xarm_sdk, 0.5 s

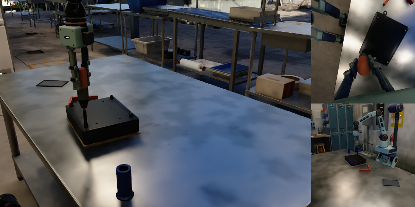R 432 -128 230, -1 3 -100, 86 51 1, 36. Base. Camera 85 -1018 532, 54 75 -38, 81 -59 -1
arm.set_servo_cartesian([432.1, -128.3, 229.9, 179.4, -1.8, 120.4])
arm.set_gripper_position(223)
base.move(0.0, 0.0, 0.0)

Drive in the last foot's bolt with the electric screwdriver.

arm.set_servo_cartesian([432.2, -128.2, 226.2, 179.3, -1.7, 120.4])
arm.set_gripper_position(166)
base.move(0.0, -0.1, 0.0)
